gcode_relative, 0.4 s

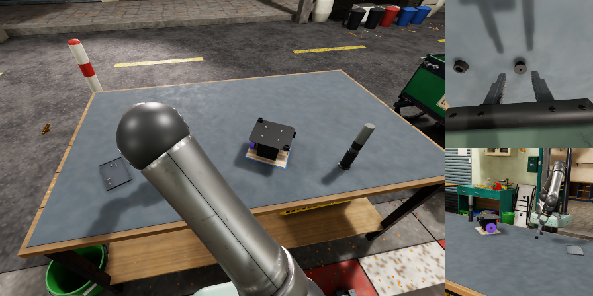R 544 197 54, 8 -29 -95, 97 26 0, 42. Base. Camera 12 135 694, 69 -13 -71, -18 -98 0

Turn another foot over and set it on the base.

G91 G1 X4.1 Y-0.7 Z-19.8 A-18.1 B-4.7 C0.7 S41.6
